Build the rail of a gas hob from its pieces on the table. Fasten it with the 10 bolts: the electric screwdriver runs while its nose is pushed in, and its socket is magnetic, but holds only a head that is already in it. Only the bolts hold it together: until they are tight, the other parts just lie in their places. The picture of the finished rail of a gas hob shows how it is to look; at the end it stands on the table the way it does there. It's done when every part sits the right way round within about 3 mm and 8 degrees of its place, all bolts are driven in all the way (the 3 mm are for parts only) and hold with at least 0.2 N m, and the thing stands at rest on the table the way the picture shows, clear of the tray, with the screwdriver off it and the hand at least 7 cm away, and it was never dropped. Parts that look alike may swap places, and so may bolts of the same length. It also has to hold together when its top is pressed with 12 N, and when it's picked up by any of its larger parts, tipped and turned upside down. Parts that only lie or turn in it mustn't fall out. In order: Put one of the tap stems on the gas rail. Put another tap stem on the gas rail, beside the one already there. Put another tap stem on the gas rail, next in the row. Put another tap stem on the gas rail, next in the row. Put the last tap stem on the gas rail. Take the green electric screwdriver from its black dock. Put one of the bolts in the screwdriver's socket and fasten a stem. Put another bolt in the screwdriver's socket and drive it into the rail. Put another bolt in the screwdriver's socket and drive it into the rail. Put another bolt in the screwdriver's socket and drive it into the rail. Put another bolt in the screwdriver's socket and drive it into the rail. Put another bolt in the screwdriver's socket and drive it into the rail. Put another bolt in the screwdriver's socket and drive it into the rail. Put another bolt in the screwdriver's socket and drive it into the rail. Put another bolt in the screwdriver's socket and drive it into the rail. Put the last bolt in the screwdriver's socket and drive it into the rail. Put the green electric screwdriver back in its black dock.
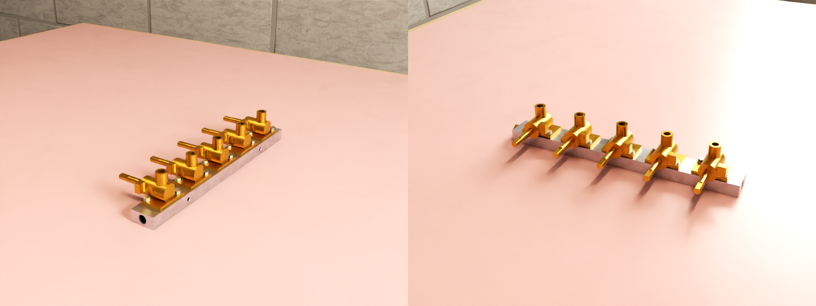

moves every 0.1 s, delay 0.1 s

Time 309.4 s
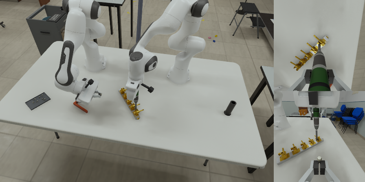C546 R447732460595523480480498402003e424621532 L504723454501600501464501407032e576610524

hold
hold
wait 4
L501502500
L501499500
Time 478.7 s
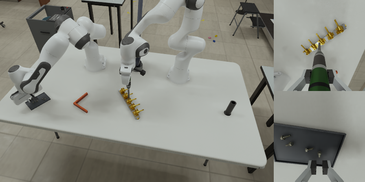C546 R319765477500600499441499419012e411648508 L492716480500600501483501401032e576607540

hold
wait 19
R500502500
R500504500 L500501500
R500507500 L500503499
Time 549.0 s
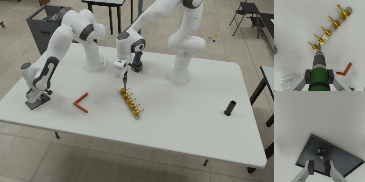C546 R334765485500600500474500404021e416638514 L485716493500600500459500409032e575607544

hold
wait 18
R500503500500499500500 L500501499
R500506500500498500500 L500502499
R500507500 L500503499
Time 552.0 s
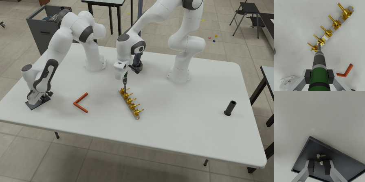C546 R334769484500600500475500403021e415640512 L485719493500600500459500409032e575607541

L500501500
hold
hold
R500498500
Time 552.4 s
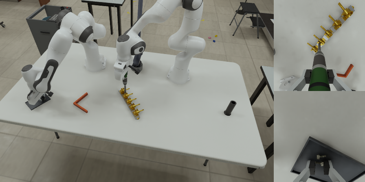C546 R334769484500600500475500403016e415640512 L485720493500600500459500409032e575607540

R500497501
R500494500
R499493500
R497492500
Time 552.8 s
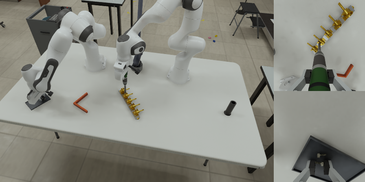C546 R334768484500600500476500403016e415640513 L485720493500600500459500409032e575607540

R495494502
R494499501
R494504501
R496506501
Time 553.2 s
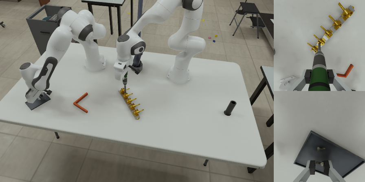C546 R332765485500600500476500403016e415638514 L485720493500600500459500409032e575607540

R498505501
R500504500
R500503500
R500502500
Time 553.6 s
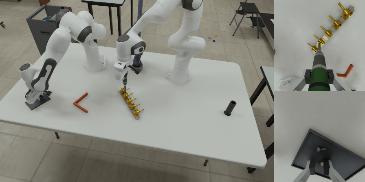C546 R331768485500600500475500403016e413640513 L485720493500600500459500409032e575607540

R500502500
hold
R500501500500500500514
R500501500500500500505
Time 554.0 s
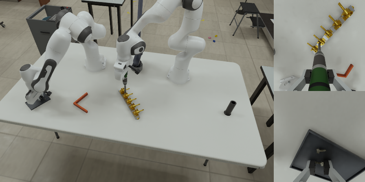C546 R331769485500600500475500403016e413641512 L485720493500600500459500409032e575607540

hold
hold
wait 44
R500498500
R500494500 L500501500
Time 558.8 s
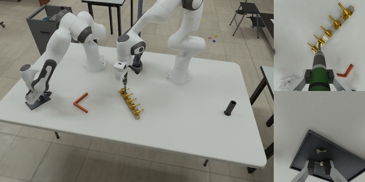C546 R331769485500600500475500403021e413641512 L485720493500600500459500409032e575607540

R500491500500501500500 L500503500
R500492500500505500500 L500504500
R500494500500511500500 L500504500
R500496501500520500500 L500504500
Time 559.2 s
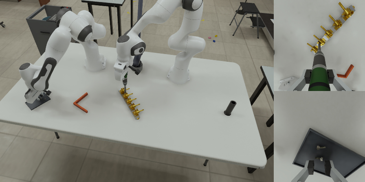C546 R331766485500600500472500404021e414639513 L485721493500600500459500409032e574607539

R500498502500527500491e508504497 L500505500
R501499502500531500500
R502500501500532500500 L501503500
R501500502500533500500 L501503500
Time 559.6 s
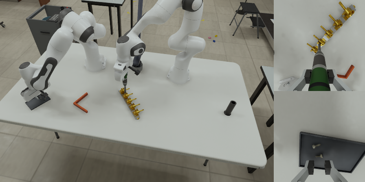C546 R331765486500600500439500420021e417640513 L485722493500600501459501409032e574608538

R501501501500533500500
R501500502500533500500e509507496
R502500502500533500500 L501504500
R502500501500533500500
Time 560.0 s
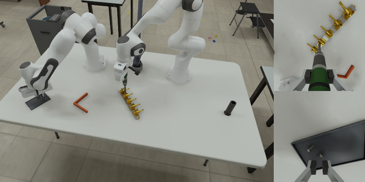C546 R332765486500600500406500466012e421643511 L485722493500600501459501409032e574608538

R501500501500533500500
R501500501500530500500
R500500502500525500500
R500500501500517500500
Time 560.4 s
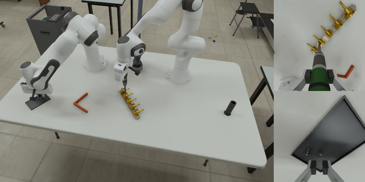C546 R332765487499600500400499508012e423644510 L485722492500600501459501409032e574608537

R500501500500510500500 L501504500
R501504499e502505497
R500507500
R500507500
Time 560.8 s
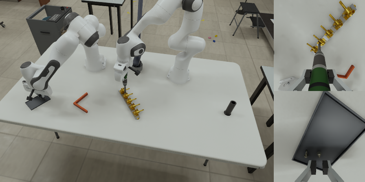C546 R332766487499600500403499526012e424646509 L485723492500600501459501409032e574608537

R500506500
R500505500 L501504500
R500504500
R500502500
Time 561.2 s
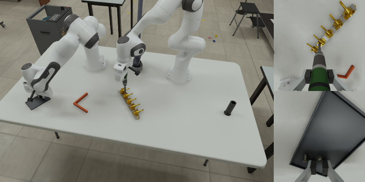C546 R332768487499600500403499525012e423647509 L485723493500600501459501409032e574608537

hold
R500501500
R500501500500500500488
hold
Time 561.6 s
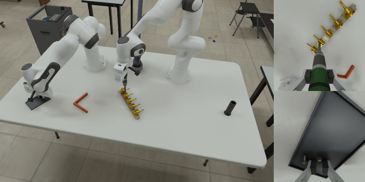C546 R332769487499600500403499525012e423648508 L485723493500600501459501409032e574608537

hold
hold
L501503500
hold
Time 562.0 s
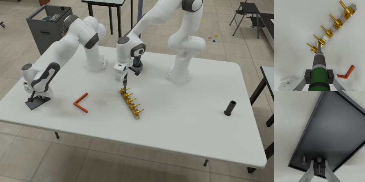C546 R332769487499600500403499525003e423648508 L485723493500600501459501409032e574608537

hold
hold
hold
L502504500
